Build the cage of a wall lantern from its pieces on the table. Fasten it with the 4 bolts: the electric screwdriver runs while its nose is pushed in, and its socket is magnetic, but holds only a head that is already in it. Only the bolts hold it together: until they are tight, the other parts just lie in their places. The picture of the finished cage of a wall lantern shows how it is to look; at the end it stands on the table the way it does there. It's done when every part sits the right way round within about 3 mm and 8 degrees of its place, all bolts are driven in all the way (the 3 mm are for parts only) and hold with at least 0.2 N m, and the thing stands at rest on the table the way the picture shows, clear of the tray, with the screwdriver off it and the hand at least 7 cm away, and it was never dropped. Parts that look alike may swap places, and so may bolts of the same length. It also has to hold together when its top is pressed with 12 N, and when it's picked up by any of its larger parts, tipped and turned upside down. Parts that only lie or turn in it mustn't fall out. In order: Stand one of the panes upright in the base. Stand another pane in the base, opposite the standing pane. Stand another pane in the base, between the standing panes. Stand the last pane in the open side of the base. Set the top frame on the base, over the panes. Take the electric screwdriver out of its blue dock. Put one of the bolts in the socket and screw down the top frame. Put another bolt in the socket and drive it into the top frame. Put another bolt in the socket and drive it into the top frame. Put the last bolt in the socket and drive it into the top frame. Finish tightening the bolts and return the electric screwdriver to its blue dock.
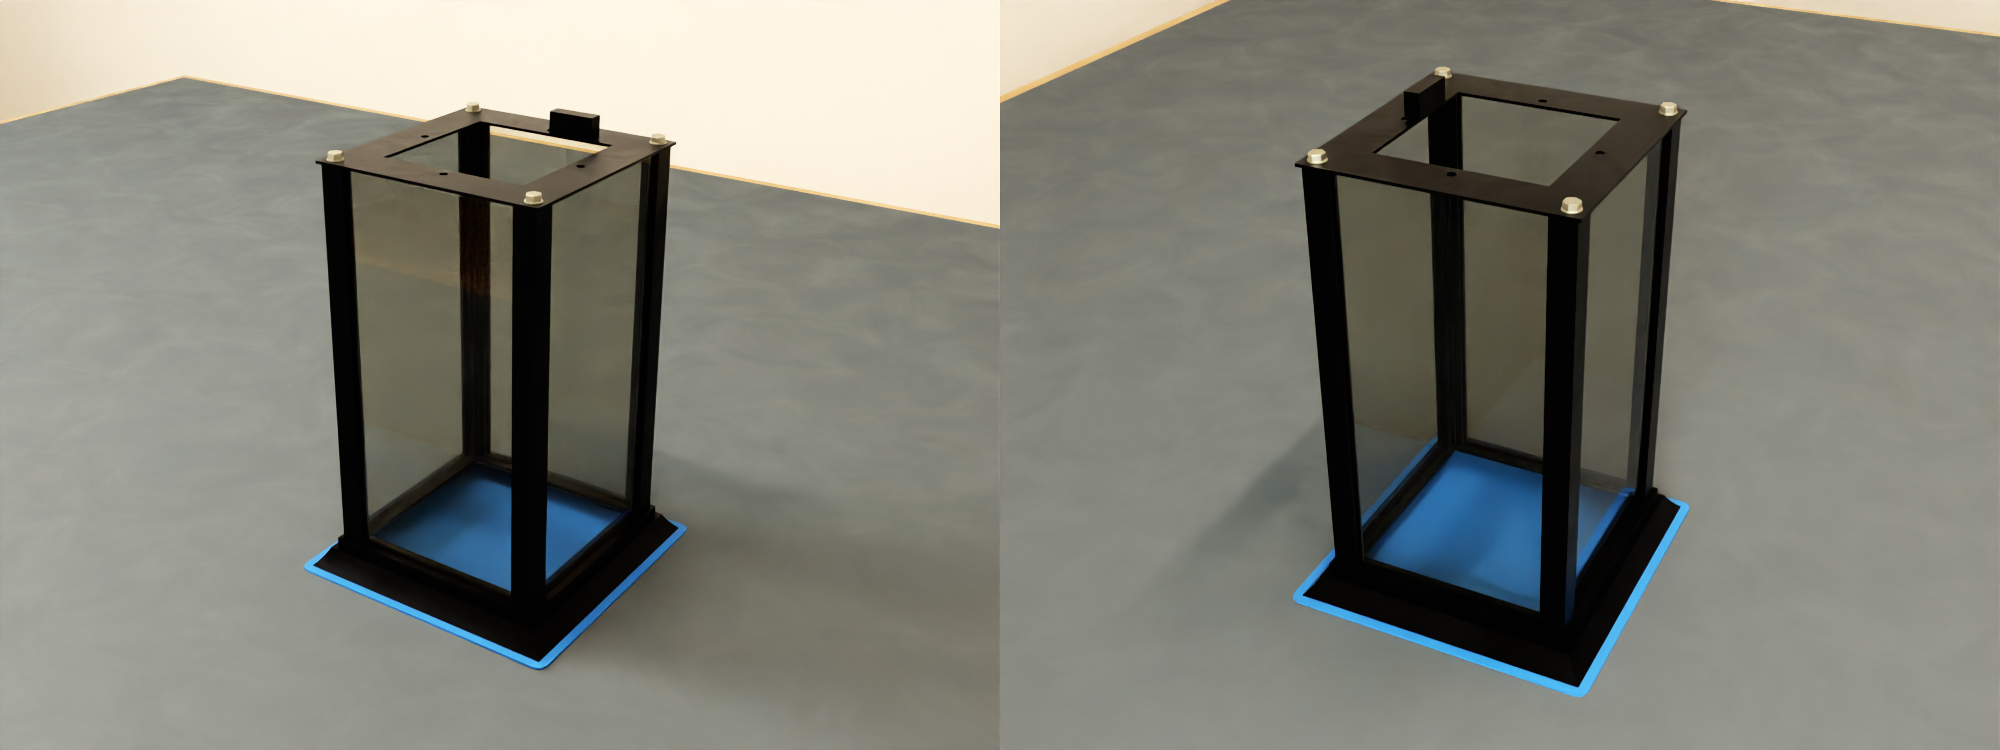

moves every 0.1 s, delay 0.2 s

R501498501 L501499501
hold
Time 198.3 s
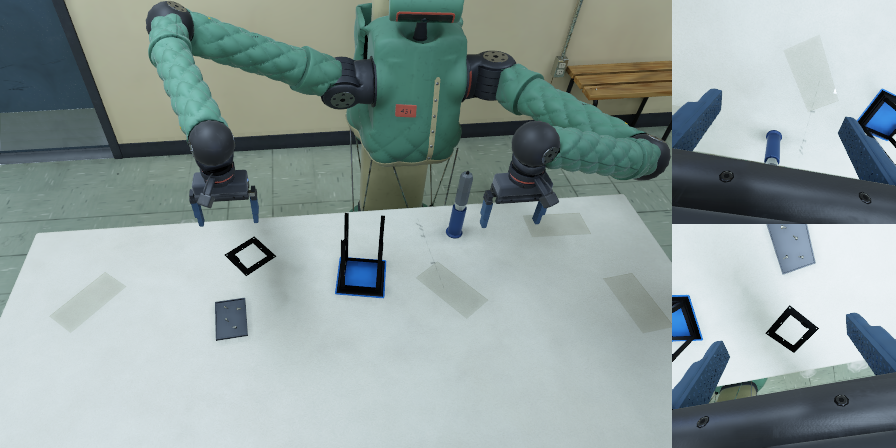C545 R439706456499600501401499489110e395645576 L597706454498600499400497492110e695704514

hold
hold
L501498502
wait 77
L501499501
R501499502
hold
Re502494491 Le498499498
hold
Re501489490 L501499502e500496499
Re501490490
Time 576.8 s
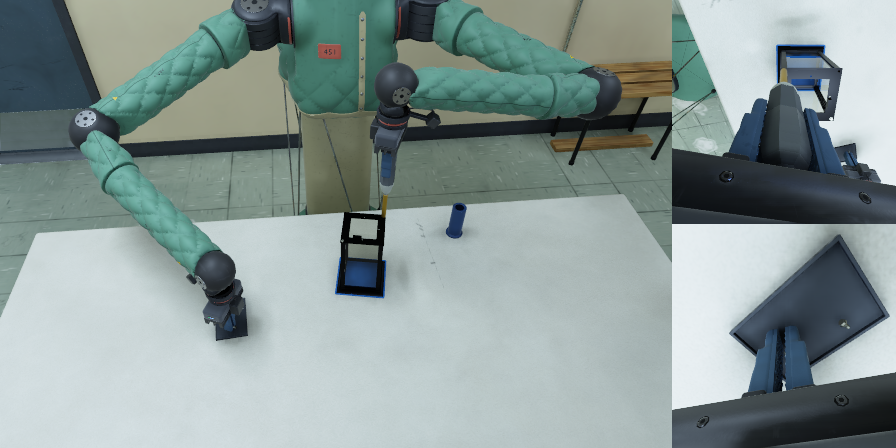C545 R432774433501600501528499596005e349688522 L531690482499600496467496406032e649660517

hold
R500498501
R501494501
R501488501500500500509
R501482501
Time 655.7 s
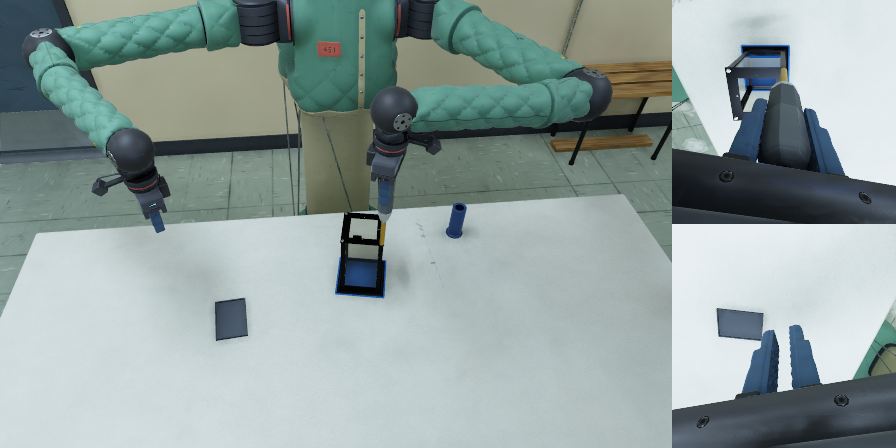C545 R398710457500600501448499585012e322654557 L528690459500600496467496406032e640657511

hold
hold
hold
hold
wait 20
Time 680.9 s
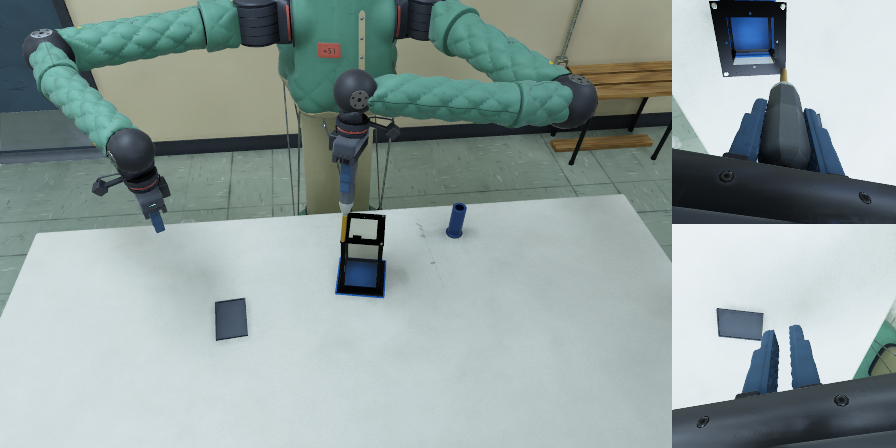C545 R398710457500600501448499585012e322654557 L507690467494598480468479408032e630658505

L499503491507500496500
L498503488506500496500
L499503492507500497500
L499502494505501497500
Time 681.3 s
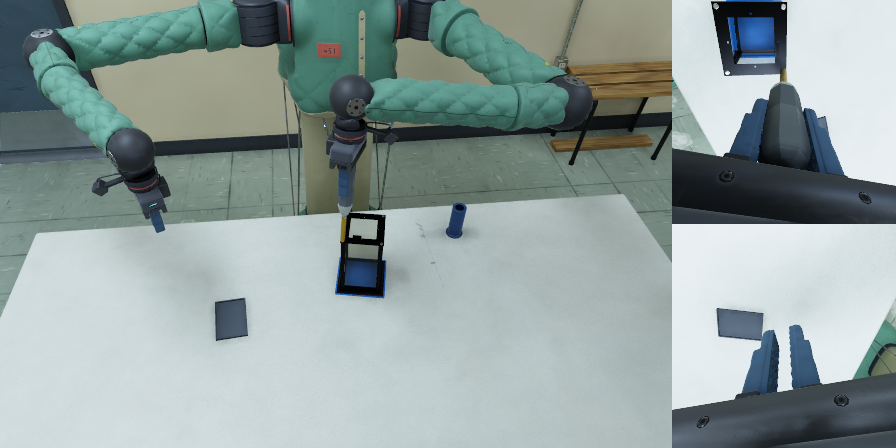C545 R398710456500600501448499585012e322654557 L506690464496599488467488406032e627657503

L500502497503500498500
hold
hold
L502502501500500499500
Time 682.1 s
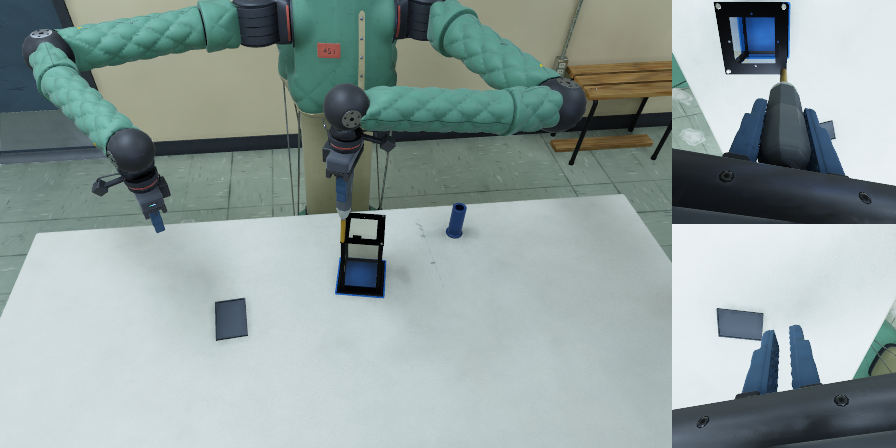C545 R398710456500600501448499585012e322654557 L505690462499600496467496406032e623657501

L502503501
L502504501
hold
hold
hold
L502504501
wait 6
Le494509497
hold
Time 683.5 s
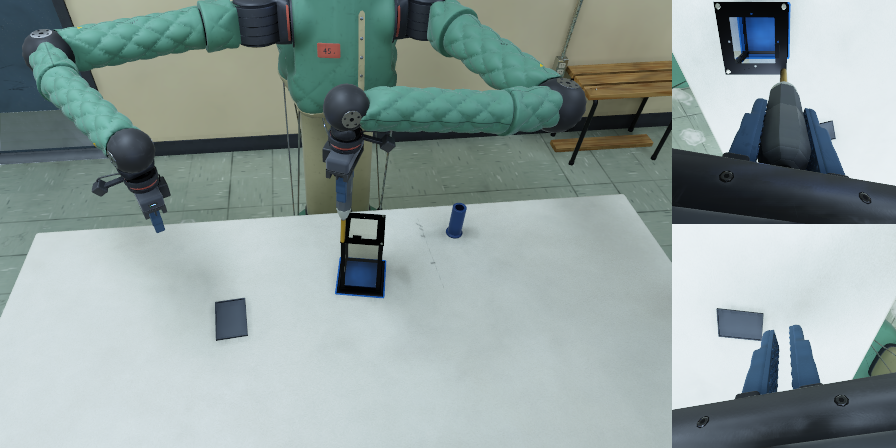C545 R398710456500600501448499585012e322654557 L505690461499600496467496406032e623657501

hold
hold
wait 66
L502503501e495499498
Re502500495 L502501501e496493498
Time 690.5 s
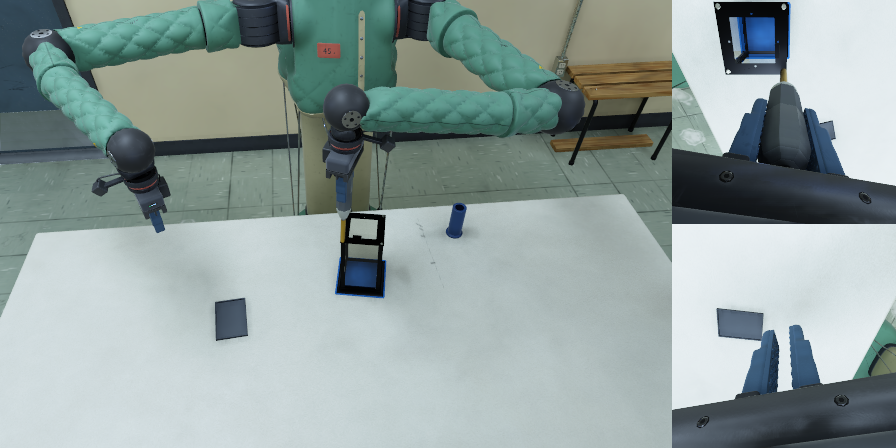C545 R398710456500600501448499585012e322654557 L505690461499600496467496406032e623659501

L502498502e496488499
Re502496495 L502495502e496484499
L502495502
R501495501499500500500 L502489503499500499500
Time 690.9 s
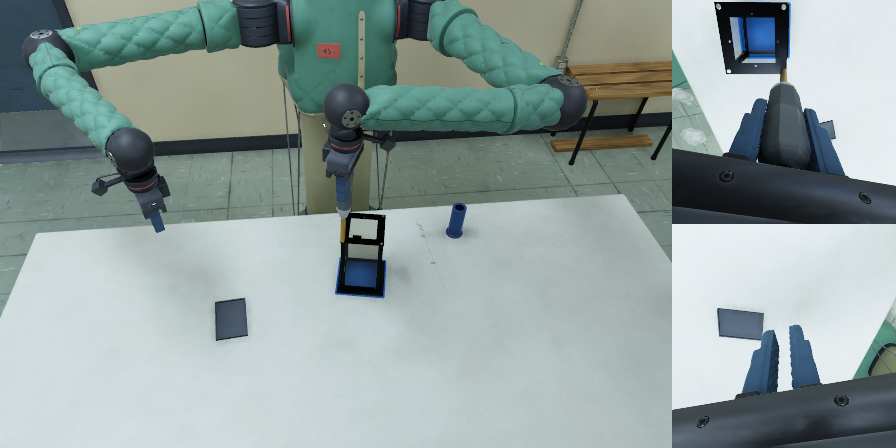C545 R398709456500600501448499585012e322655557 L505689461499600496467496406032e623655502

L504492508496500501500
L505492513492500502500
L506496515491500503500e513499506
Re503500493 L505500515491500503500
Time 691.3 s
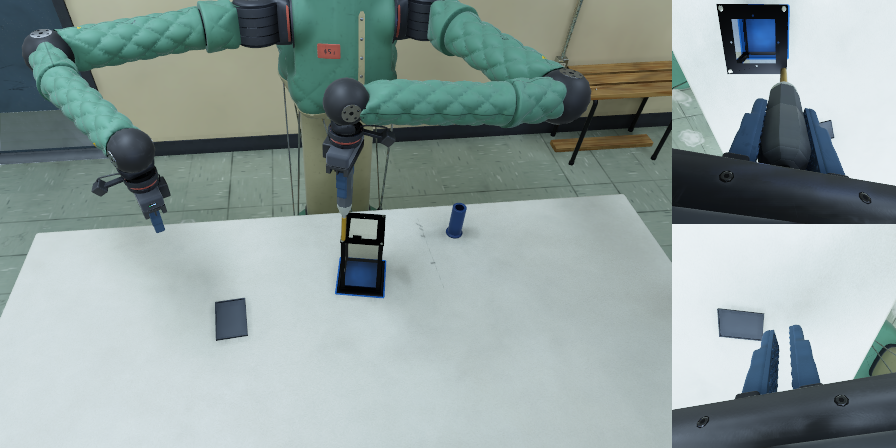C545 R398710456500600501448499585012e322654557 L506687462499600494467494406032e624652502

L504503511494500502500
L502505506497500501500
L501500501
hold
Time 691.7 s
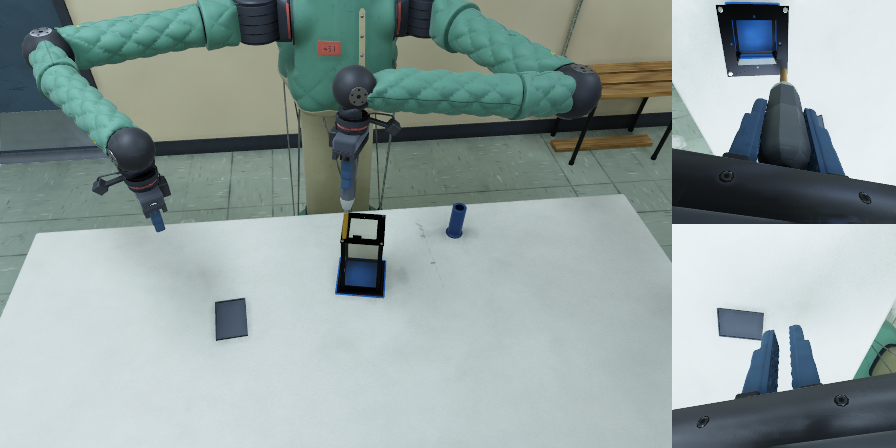C545 R398710457500600501448499585012e321654557 L508688468495598481467481407032e631652505

hold
hold
hold
hold
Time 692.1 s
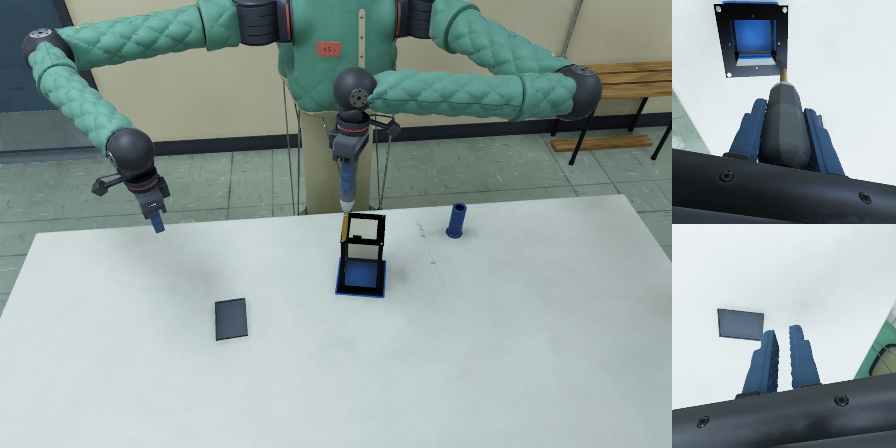C545 R397710456500600501448499585012e321654557 L508688468495598481468480408032e631652506

hold
hold
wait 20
L501500501
L501502501
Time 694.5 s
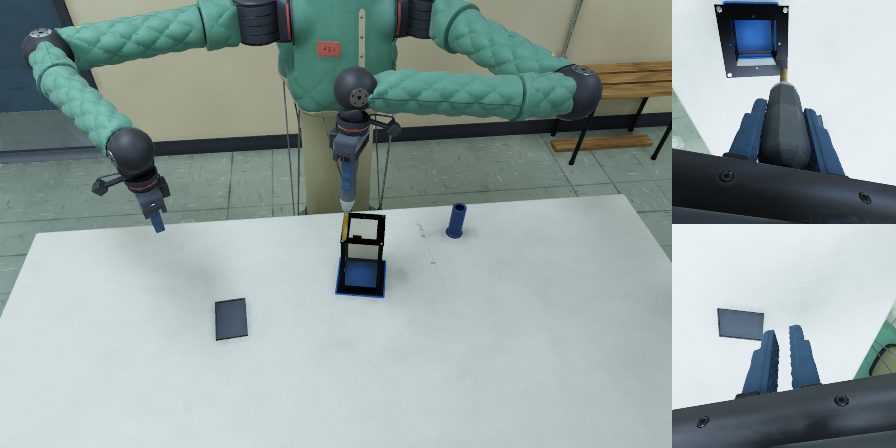C545 R398710456500600501448499585012e321654557 L508688468495598481468480408032e631652506

L501503501499500501500
L501504501
L501505501
L501504500
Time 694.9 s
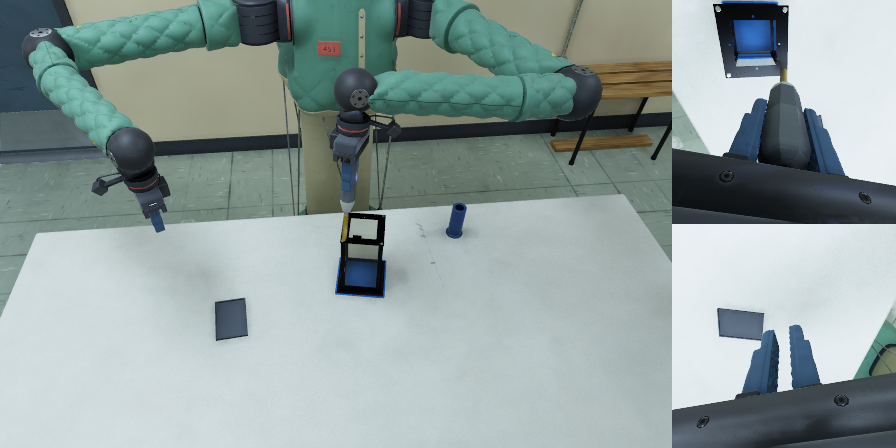C545 R398710457500600501448499585012e322654557 L508689468494598480468479408032e631653506

L500504499
L500503499
L500503498
L501504498501500499500
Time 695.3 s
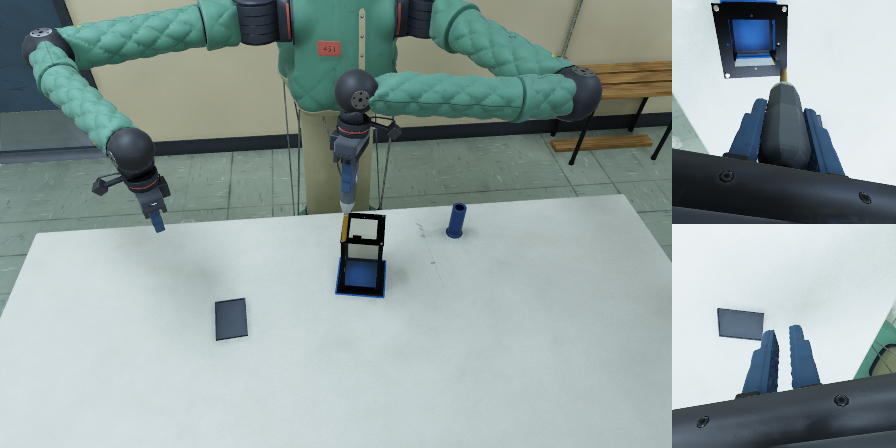C545 R398710457500600501448499585012e322654557 L508690468494598480468479408032e632653506

L500503495504500498500
L499503492506500496500
L498503489506500495500
L497503491507500497500
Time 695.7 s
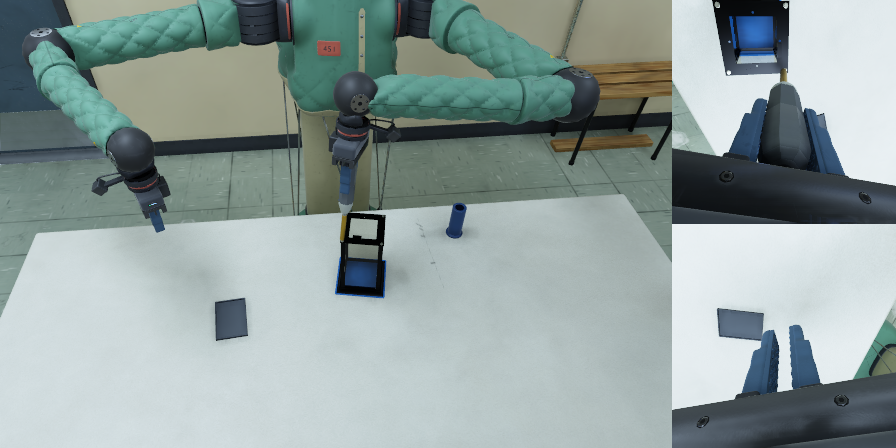C545 R398710457500600501448499585012e322654557 L507690466495599486467485407032e630654505

L499503493506500497500
L500503496505501497500
L501502499
hold
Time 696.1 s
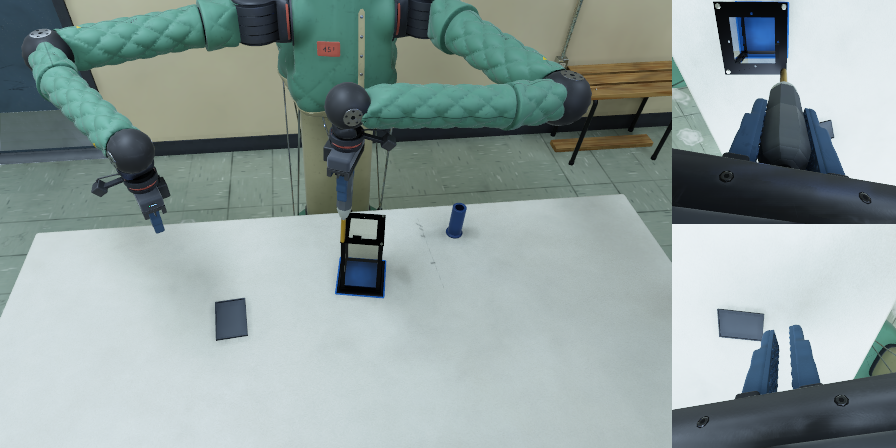C545 R397710456500600501448499585012e322654557 L506690462498600495467495406032e625653502

hold
hold
hold
hold
hold
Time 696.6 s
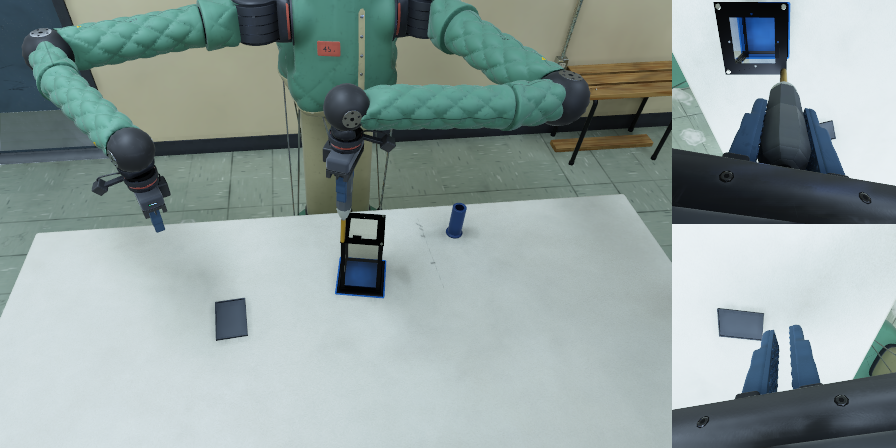C545 R398710457500600501448499585012e322654557 L506690461499600496467496406032e624653502

L502503501
hold
hold
L502504502
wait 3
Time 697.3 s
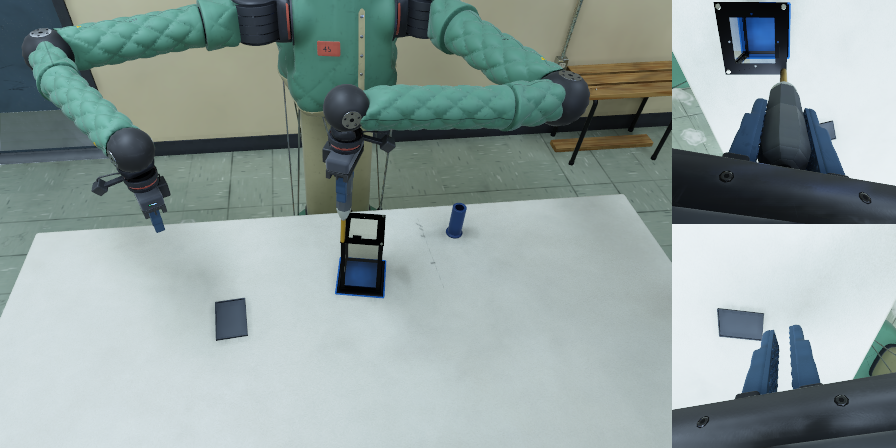C545 R398710457500600501448499585012e322654557 L505690461499600496467496406032e623653502

L502503501
hold
hold
hold
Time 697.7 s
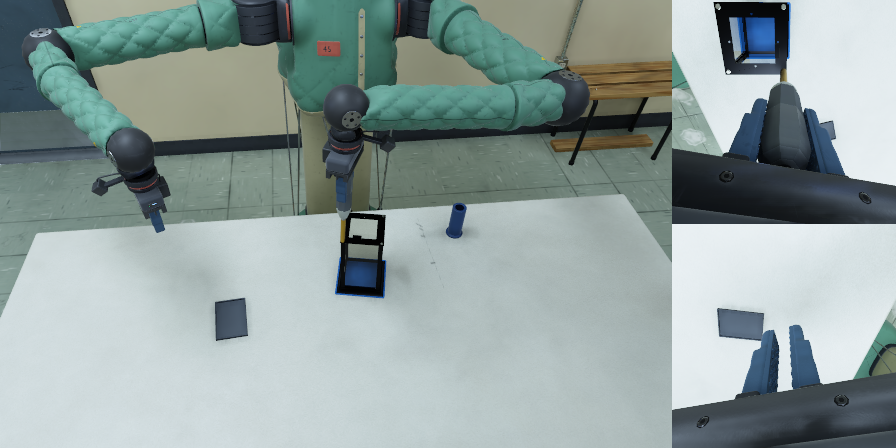C545 R398710456500600501448499585012e322654557 L505690461499600496467496406032e623653502

hold
Le494511497
Re503501494
hold
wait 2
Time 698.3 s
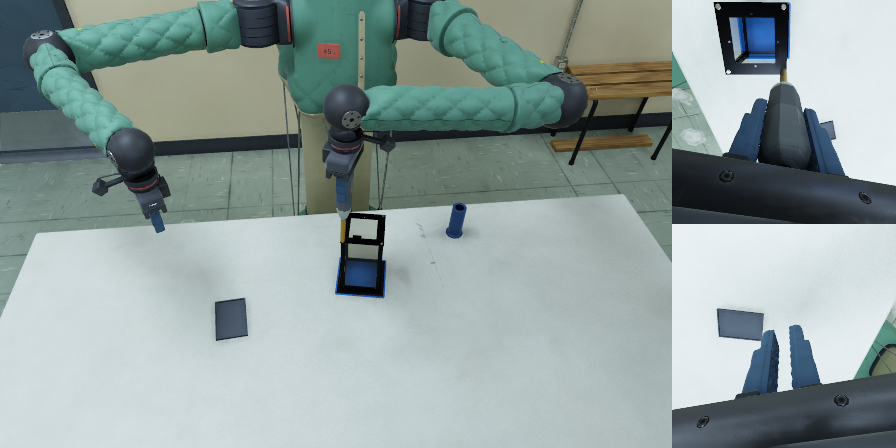C545 R397710457500600501448499585012e322655557 L505690461499600496467496406032e623655502

hold
hold
hold
hold
hold
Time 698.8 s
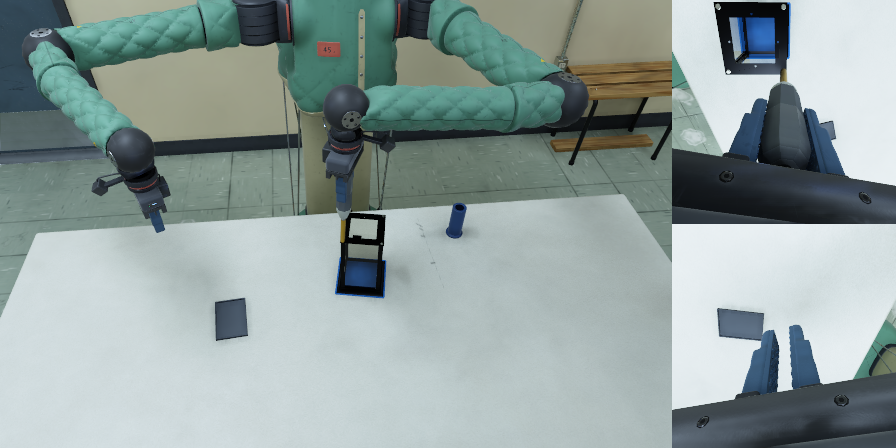C545 R398710457500600501448499585012e322654557 L505690461499600496467496406032e623654502

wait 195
L502502502
L502500502
L502497501
L502494501
L502491502
L502487502
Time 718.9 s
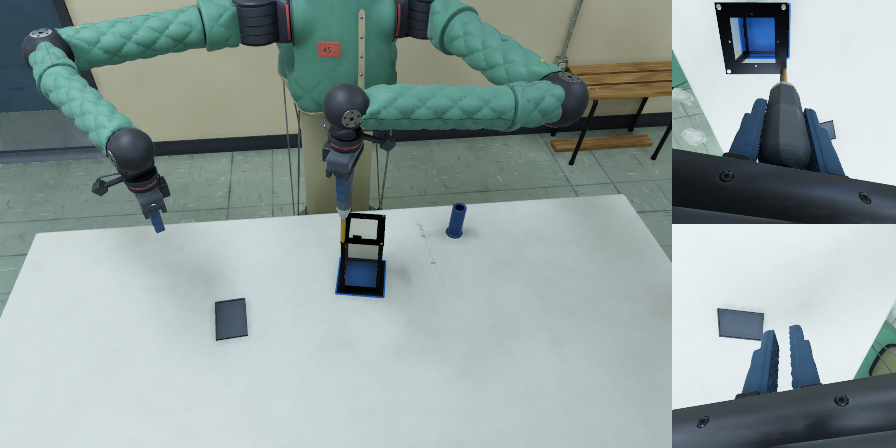C545 R398710456500600501448499585012e322654557 L506689461499600497467497406032e623654502

L504483503
L506485505
L513488510
L522490515e517489510
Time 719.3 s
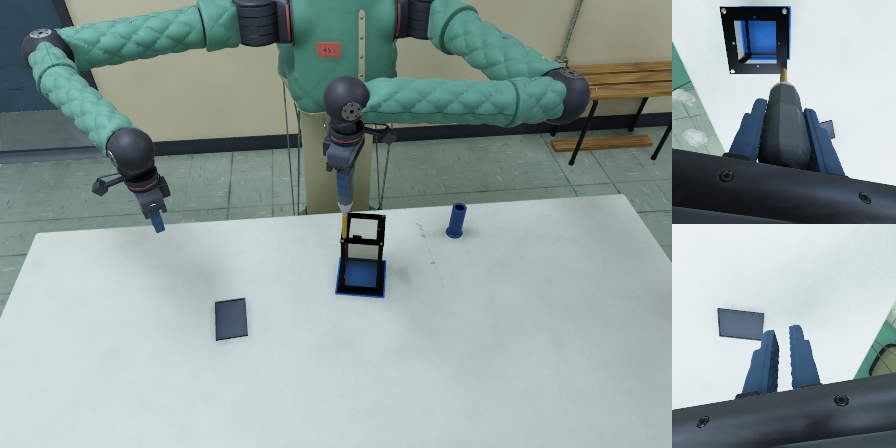C545 R398710456500600501448499585012e322654557 L506684462500600497467497406032e623651502

L531492520e528482517
L538493524
L541495526
L541498526e534504523
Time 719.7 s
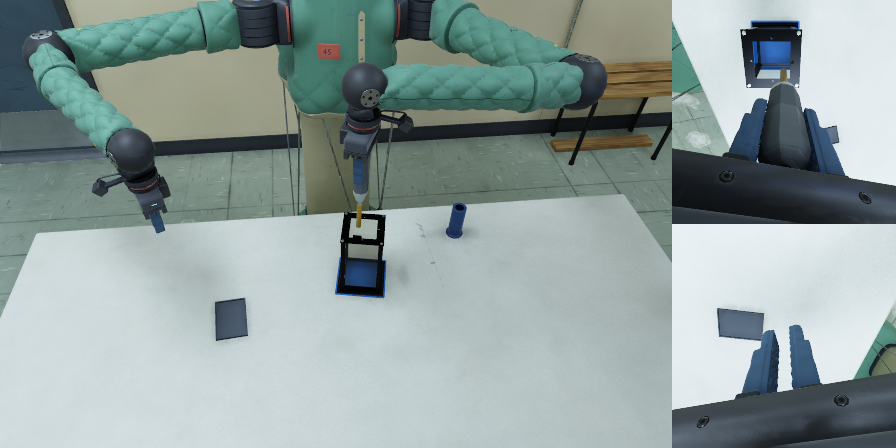C545 R398710456500600501448499585012e322655557 L517682468500600496467496406032e632646507

Re503499493 L542500527
L541501527
L541501526
L541505526
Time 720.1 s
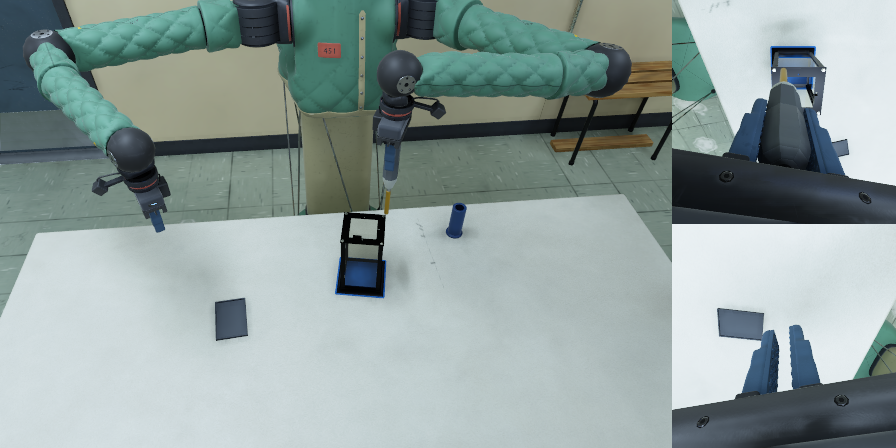C545 R398709456500600501448499585012e321655557 L534681479500600496467496406032e649646518

L542505526
L541507526
L540509526
L541511527501500499500
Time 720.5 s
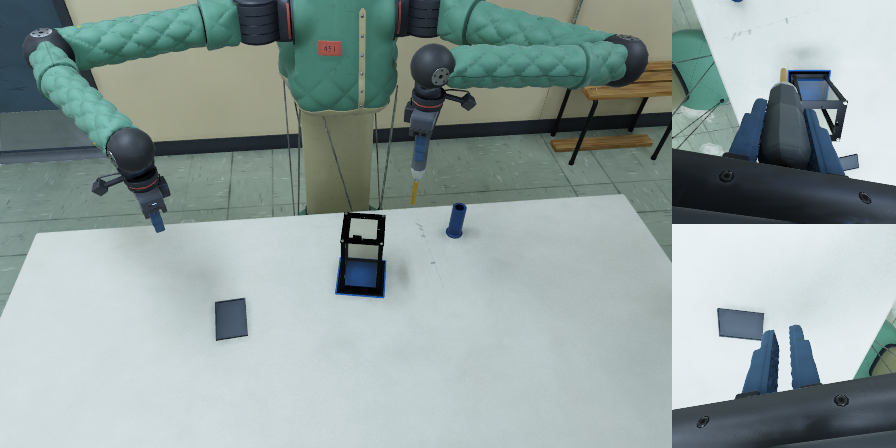C545 R398710457500600501448499585012e321654557 L552684490500600496467496406032e665648533

L541512527
L540513526
L540515525
L540518525
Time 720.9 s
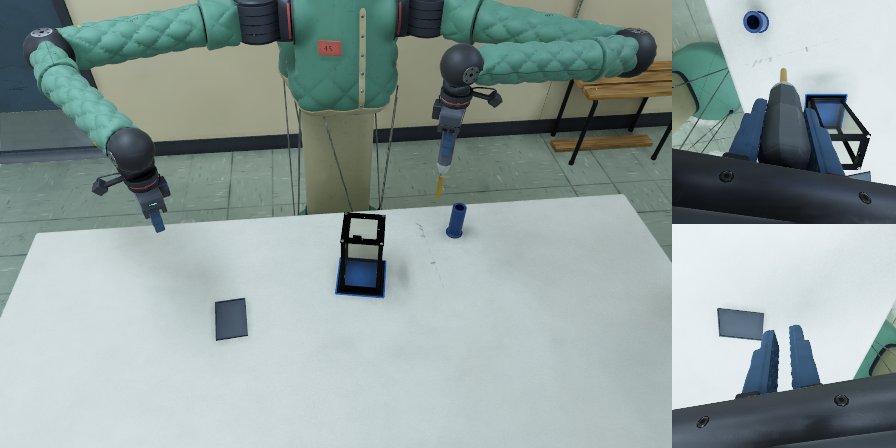C545 R398710457500600501448499585012e321654557 L569690501501600497467497406032e679653551

L533522522
L526527518
L516532511e508510521
Re503500493 L508536506
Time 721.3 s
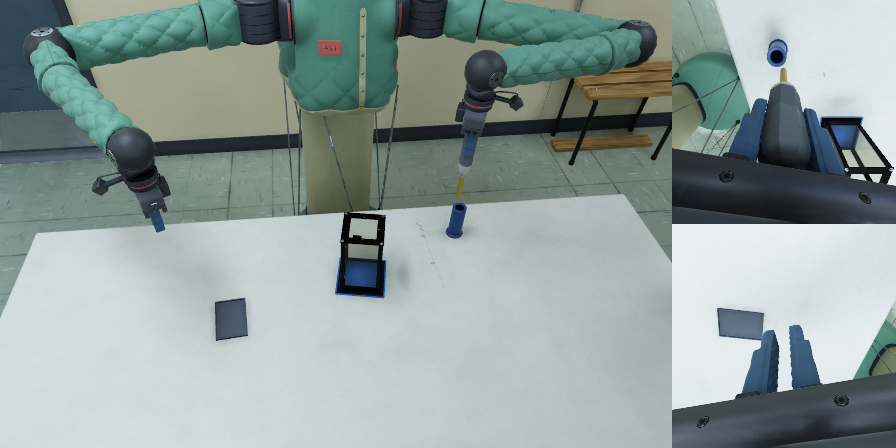C545 R398709457500600501448499585012e321654557 L583698509501600497467497406032e690658571

L503540503
L502542503
L501536502
L501535502
